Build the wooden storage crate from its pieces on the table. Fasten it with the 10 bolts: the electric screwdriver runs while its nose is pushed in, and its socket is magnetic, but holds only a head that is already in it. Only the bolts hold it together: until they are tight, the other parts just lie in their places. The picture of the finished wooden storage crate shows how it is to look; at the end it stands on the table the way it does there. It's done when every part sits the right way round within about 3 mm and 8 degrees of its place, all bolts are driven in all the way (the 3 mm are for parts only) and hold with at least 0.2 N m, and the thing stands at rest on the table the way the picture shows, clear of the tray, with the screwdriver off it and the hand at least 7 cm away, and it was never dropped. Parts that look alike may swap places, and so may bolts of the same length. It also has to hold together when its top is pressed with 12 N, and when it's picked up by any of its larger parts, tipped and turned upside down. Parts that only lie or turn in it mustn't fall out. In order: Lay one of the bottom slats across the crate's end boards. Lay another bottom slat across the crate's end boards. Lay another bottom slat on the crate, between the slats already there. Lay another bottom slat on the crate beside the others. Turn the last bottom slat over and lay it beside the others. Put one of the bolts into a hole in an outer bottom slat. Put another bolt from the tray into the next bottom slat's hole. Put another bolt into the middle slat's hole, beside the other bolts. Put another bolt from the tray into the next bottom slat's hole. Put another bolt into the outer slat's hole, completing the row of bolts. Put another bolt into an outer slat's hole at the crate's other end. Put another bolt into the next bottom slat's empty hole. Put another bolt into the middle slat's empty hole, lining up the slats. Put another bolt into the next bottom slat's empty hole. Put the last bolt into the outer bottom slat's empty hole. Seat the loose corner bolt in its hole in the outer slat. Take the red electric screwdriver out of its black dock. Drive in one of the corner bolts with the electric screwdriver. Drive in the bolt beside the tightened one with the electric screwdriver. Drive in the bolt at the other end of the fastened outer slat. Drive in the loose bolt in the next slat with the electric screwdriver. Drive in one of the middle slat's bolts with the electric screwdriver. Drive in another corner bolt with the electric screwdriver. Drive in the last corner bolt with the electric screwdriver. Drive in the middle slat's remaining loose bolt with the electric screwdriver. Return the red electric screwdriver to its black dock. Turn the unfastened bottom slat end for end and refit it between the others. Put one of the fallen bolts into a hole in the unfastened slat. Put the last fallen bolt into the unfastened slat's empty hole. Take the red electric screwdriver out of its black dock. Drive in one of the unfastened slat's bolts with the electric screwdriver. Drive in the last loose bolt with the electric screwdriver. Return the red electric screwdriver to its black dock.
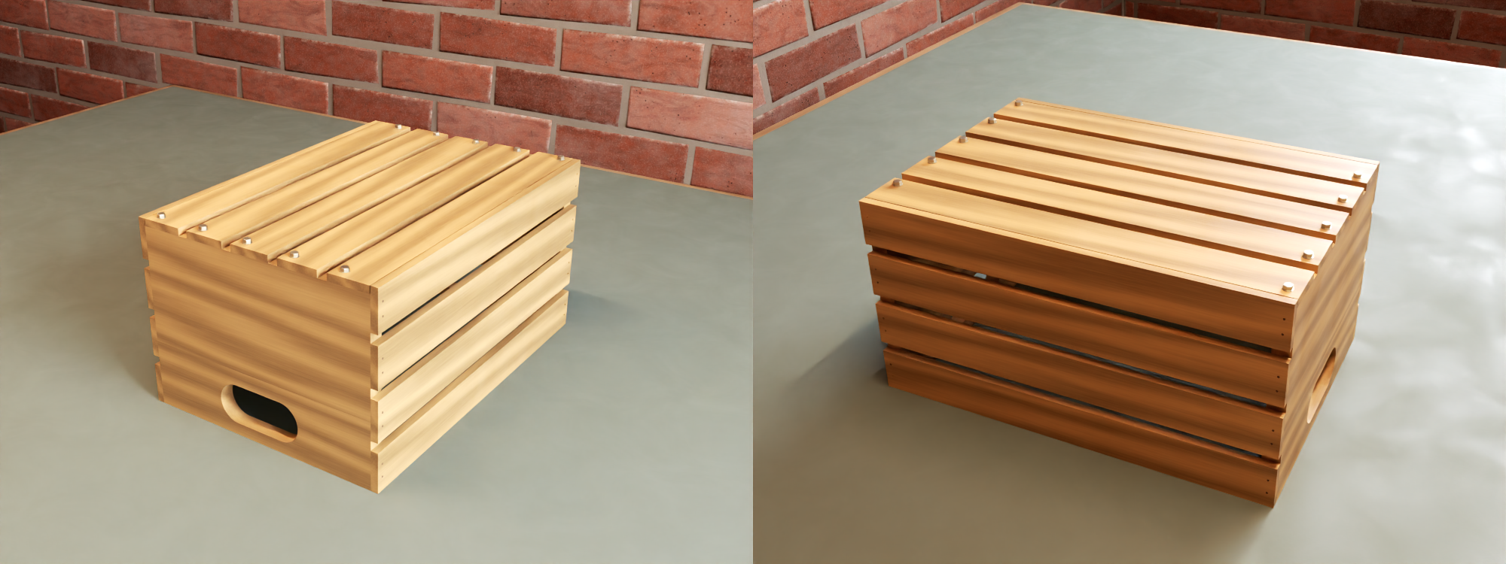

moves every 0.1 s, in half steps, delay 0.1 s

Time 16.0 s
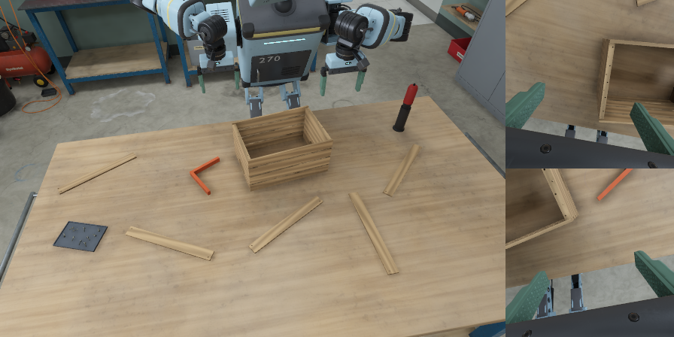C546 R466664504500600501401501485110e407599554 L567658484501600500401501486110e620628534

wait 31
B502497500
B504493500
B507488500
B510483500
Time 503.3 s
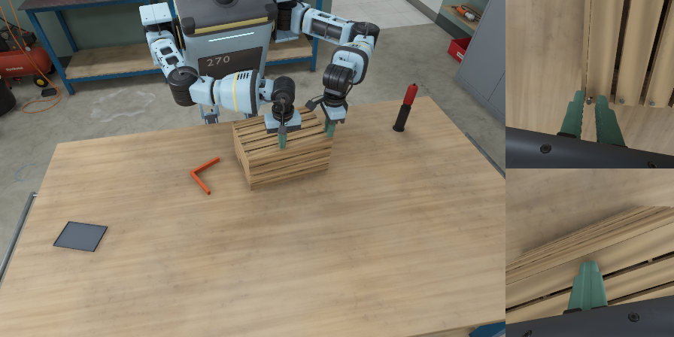C546 R519693458501600500401501485000e443640475 L559689468500600499487501599016e595638536

hold
hold
hold
hold
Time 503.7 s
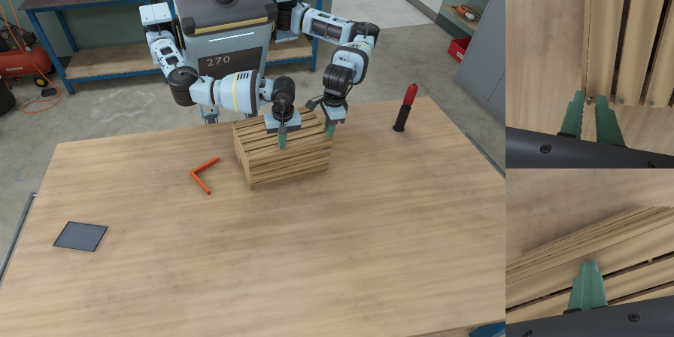C546 R519693458501600500401501485000e443640475 L559689468500600499487501599016e595638536

hold
hold
hold
hold
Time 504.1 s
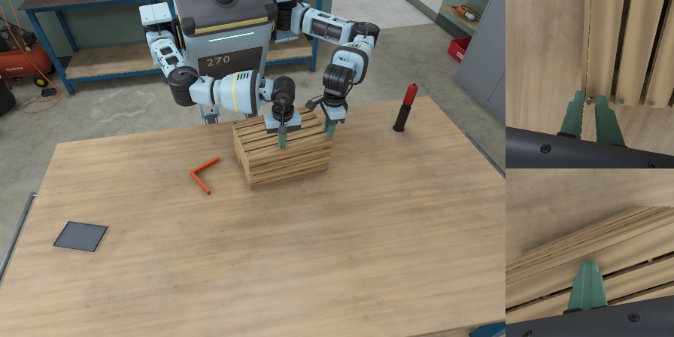C546 R519693458501600500401501485000e443640475 L559689468500600499487501599016e595638536

hold
hold
hold
hold
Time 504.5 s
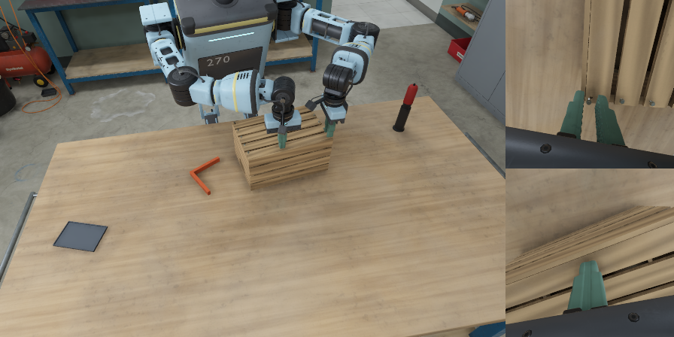C546 R519693458501600500401501485000e443640475 L559689468500600499487501599016e595638536

hold
hold
hold
hold
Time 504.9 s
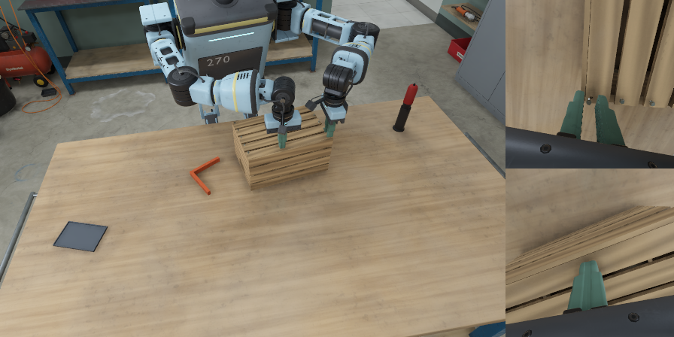C546 R519693458501600500401501485000e443640475 L559689468500600499487501599016e595638536

hold
hold
hold
hold
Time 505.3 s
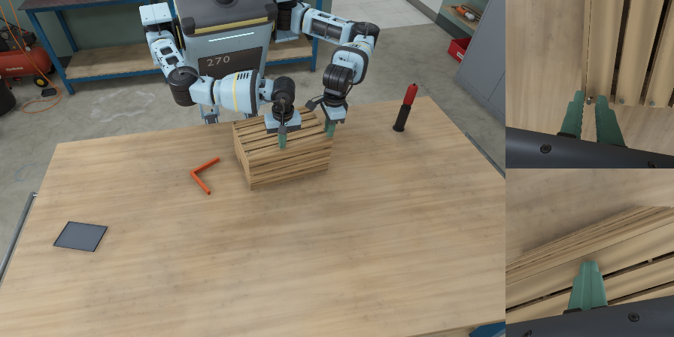C546 R519693458501600500401501485000e443640475 L559689468500600499487501599016e595638536

hold
hold
hold
hold
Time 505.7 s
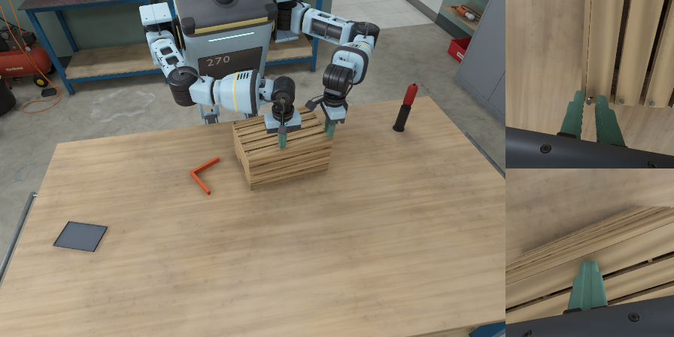C546 R519693458501600500401501485000e443640475 L559689468500600499487501599016e595638536

hold
hold
hold
hold
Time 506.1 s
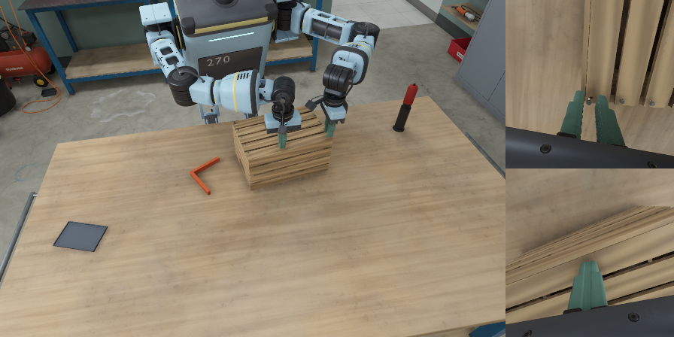C546 R519693458501600500401501485000e443640475 L559689468500600499487501599016e595638536

hold
hold
hold
hold
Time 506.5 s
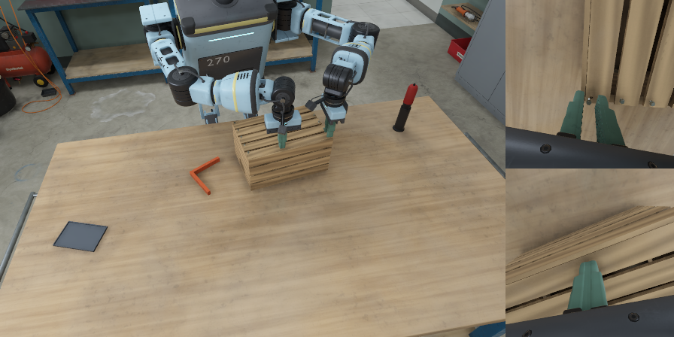C546 R519693458501600500401501485000e443640475 L559689468500600499487501599016e595638536

hold
hold
hold
hold
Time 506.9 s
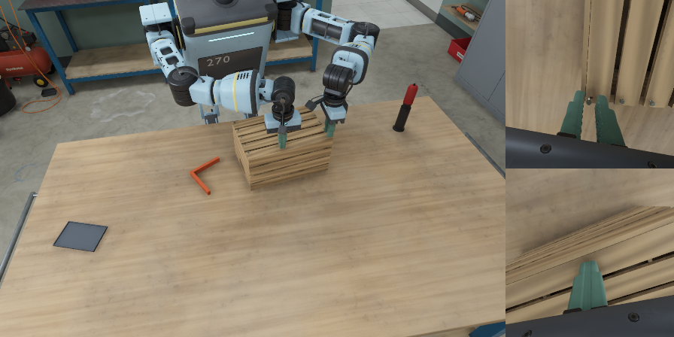C546 R519693458501600500401501485000e443640475 L559689468500600499487501599016e595638536

hold
hold
hold
hold
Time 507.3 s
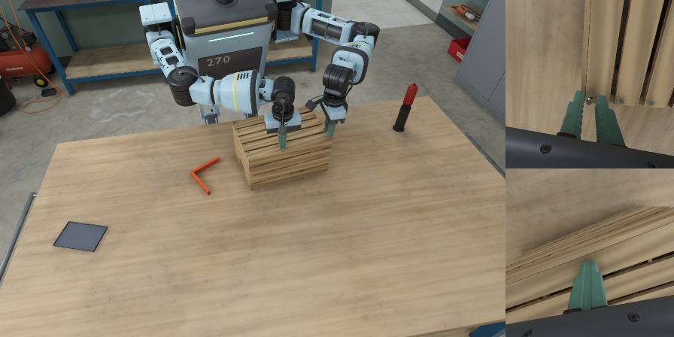C546 R519693458501600500401501485000e443640475 L559689468500600499487501599016e595638536

hold
hold
hold
hold
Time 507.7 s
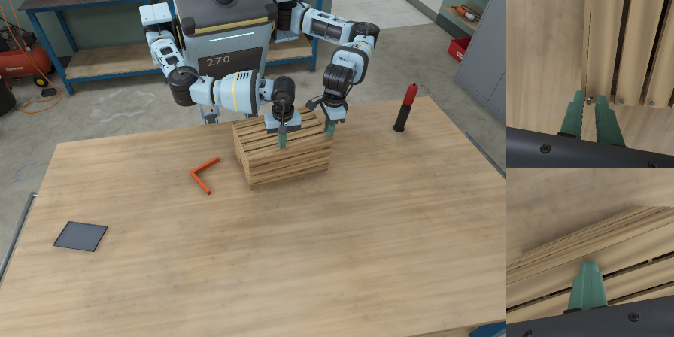C546 R519693458501600500401501485000e443640475 L559689468500600499487501599016e595638536

hold
hold
hold
hold
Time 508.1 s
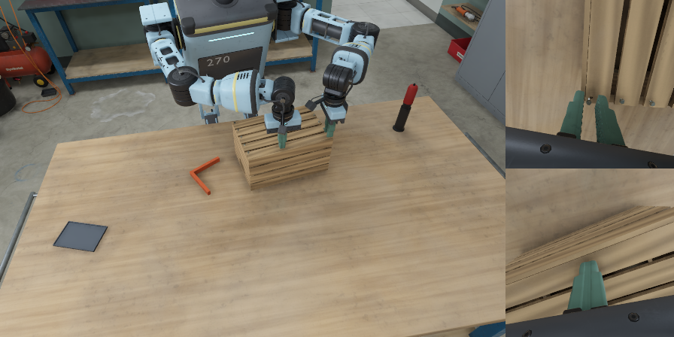C546 R519693458501600500401501485000e443640475 L559689468500600499487501599016e595638536

hold
hold
hold
hold
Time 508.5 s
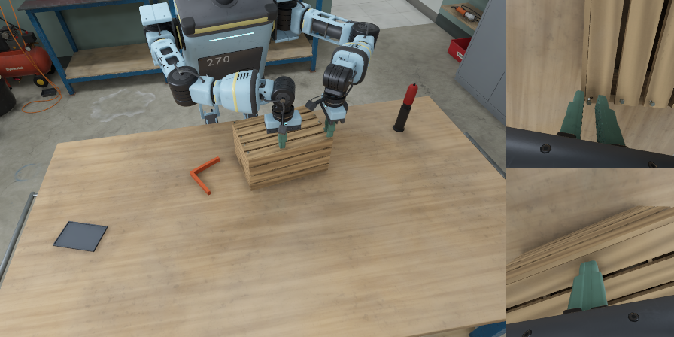C546 R519693458501600500401501485000e443640475 L559689468500600499487501599016e595638536

hold
hold
hold
hold
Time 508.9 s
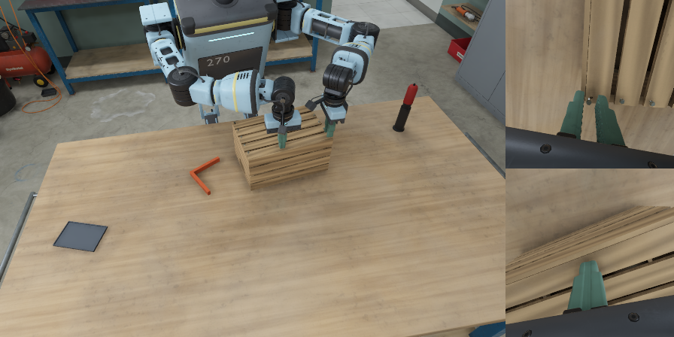C546 R519693458501600500401501485000e443640475 L559689468500600499487501599016e595638536

hold
hold
hold
hold
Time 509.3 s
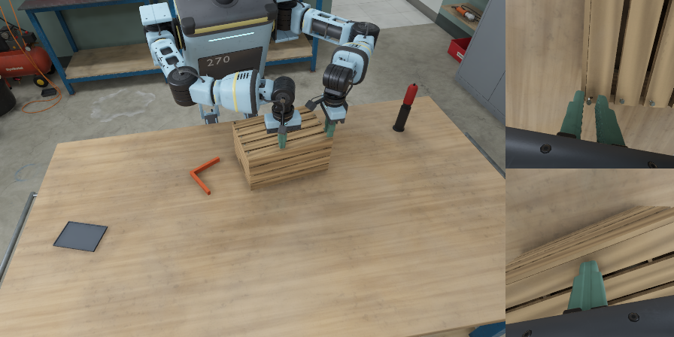C546 R519693458501600500401501485000e443640475 L559689468500600499487501599016e595638536

hold
hold
hold
hold
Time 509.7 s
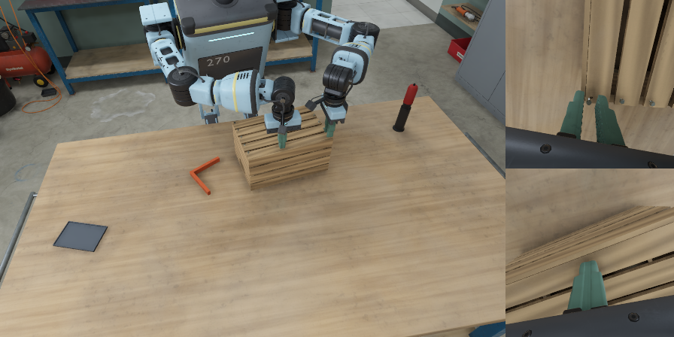C546 R519693458501600500401501485000e443640475 L559689468500600499487501599016e595638536

hold
hold
hold
R498520500
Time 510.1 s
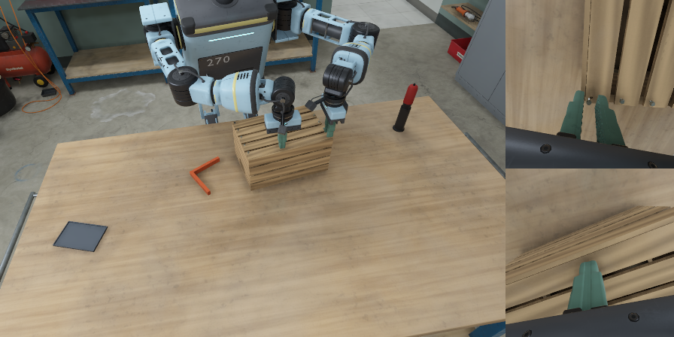C546 R519693458501600500401501485000e443640475 L559689468500600499487501599016e595638536

R498524500
R498528500
R498530500
hold
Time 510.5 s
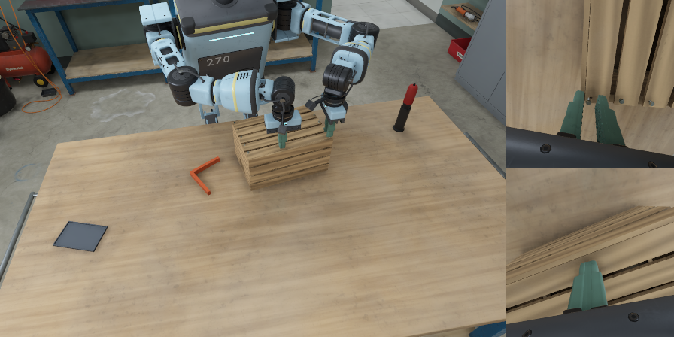C546 R519693458501600500401501485000e443640475 L559689468500600499487501599016e595638536

R498532500
hold
hold
hold
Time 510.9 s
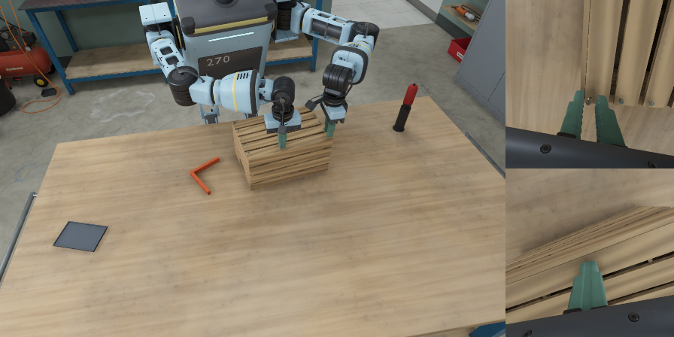C546 R519693458501600500401501485000e443640475 L559689468500600499487501599016e595638536

hold
hold
hold
Re503556508
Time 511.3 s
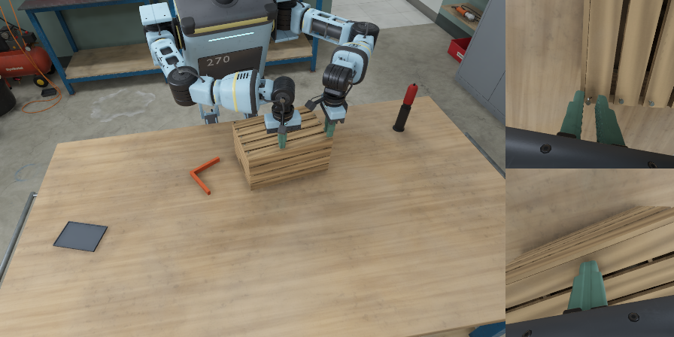C546 R519693458501600500401501485000e443640475 L559689468500600499487501599016e595638536

hold
R498530500
hold
L504508498
